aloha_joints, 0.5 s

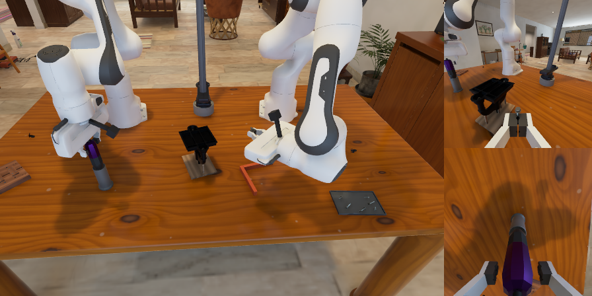R joints 11 -6 -9 153 -1 34 -71, 476 -344 176, -1 0 -100, 96 -26 -1, 50. L joints -2 33 6 117 51 107 25, 446 157 182, -70 -71 0, -71 70 0, 2. Camera 1118 3 669, -78 6 -63, 7 100 1
[-0.031, 0.582, 0.098, 2.036, 0.895, 1.873, 0.432, 0.02, 0.194, -0.110, -0.161, 2.662, -0.026, 0.590, -1.248, 0.63]

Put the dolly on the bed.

[-0.031, 0.582, 0.098, 2.036, 0.895, 1.873, 0.432, 0.00, 0.149, -0.237, -0.190, 2.646, -0.062, 0.729, -1.252, 1.00]
